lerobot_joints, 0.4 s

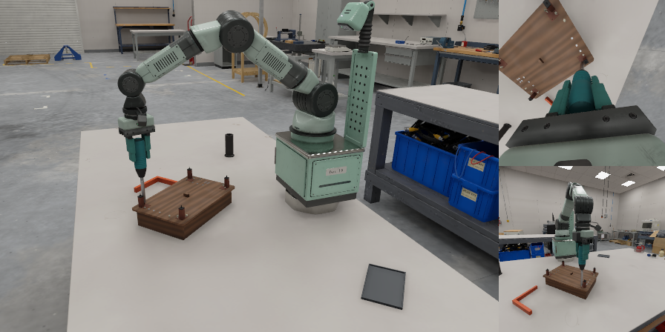R joints -8 48 -17 75 15 59 60, 588 -55 235, 0 0 -100, 96 29 0, 36. Camera 673 1123 659, -33 -87 -37, -94 35 1
{"j1.pos": -7.5, "j2.pos": 48.5, "j3.pos": -17.5, "j4.pos": 75.2, "j5.pos": 15.5, "j6.pos": 58.6, "j7.pos": 60.4, "grip.pos": 39}

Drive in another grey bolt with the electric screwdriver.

{"j1.pos": -7.7, "j2.pos": 48.6, "j3.pos": -17.6, "j4.pos": 75.3, "j5.pos": 15.3, "j6.pos": 58.2, "j7.pos": 60.6, "grip.pos": 0}
